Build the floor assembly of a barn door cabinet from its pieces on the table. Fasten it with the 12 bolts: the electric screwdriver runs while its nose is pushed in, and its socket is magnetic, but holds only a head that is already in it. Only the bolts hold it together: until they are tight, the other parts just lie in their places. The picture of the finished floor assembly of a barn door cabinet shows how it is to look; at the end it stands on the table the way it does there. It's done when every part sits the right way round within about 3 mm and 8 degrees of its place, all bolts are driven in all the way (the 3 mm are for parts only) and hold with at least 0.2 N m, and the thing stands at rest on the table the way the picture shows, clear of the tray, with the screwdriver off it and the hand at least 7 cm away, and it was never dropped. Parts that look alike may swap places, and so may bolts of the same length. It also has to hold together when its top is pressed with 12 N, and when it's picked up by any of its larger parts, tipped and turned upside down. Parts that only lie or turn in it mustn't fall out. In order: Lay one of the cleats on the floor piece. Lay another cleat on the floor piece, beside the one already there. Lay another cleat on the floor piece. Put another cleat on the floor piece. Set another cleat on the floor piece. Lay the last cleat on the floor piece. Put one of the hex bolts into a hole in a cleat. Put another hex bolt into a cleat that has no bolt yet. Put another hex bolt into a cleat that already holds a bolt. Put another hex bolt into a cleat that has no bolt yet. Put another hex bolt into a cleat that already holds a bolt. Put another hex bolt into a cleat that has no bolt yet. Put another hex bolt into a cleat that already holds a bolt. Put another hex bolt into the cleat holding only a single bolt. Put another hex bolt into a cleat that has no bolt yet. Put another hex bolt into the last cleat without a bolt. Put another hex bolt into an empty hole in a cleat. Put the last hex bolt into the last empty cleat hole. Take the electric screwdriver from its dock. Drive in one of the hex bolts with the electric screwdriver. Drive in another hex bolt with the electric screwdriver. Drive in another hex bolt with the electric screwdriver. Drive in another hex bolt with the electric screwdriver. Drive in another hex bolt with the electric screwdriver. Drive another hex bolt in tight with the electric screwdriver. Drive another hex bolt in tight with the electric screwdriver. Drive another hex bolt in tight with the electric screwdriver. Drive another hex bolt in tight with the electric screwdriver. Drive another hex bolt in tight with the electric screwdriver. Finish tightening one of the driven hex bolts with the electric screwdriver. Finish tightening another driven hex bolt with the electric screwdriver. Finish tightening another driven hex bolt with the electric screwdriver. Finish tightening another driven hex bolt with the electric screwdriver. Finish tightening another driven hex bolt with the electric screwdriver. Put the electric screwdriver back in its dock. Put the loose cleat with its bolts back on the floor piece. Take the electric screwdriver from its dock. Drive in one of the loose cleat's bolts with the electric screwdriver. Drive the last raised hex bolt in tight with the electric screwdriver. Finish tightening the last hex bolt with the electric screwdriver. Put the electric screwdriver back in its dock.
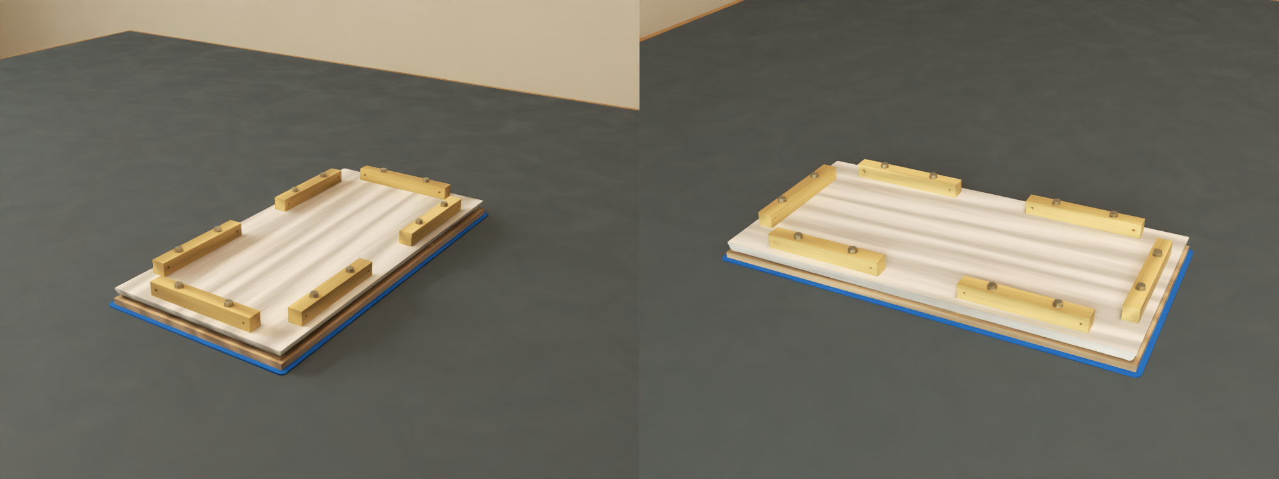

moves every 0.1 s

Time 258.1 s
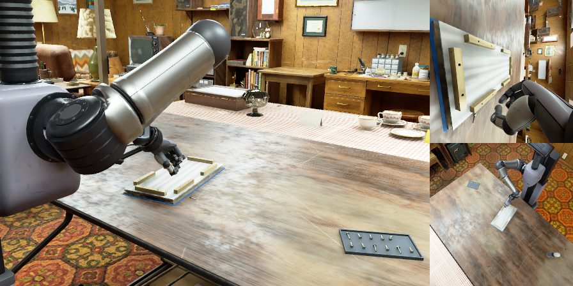C516 R476590505556583491515500599000t515532589i516548590m506537562r492534555e495504450

R504488498502508510500t501508496i501492497
R507488497503511513500t499497502i499502502m500500501r500500501
R510490496504513515500
R512496494504514516500i499504502
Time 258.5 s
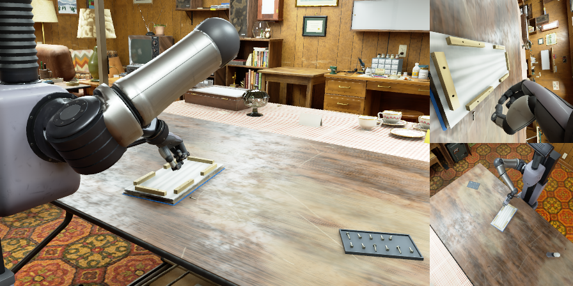C516 R478586504543590488526500596000t515532590i515548591m506537562r492534555e499504445

R514502493505515516500
R515509492506515516500
R516513492506515516500
R515517492507515516500e522522478
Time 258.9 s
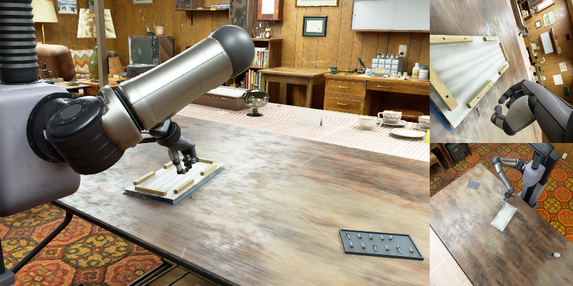C516 R482589501525596489541500591000t514530591i515549592m506537562r492534555e505507438

R515520492508515515500
R513522493508515515500
R510521494508514514500
R507517496508513512500
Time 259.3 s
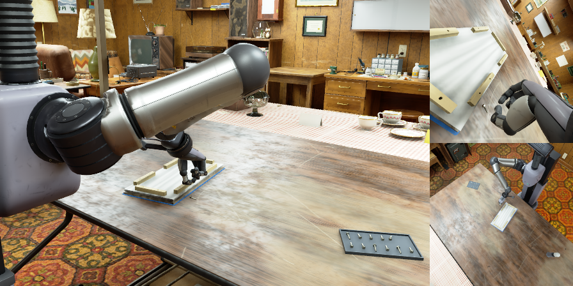C516 R485596499507600495555500583000t514530591i515549592m506537562r492534555e511514431

R504512497507510509500
R502508498505507506500
hold
hold
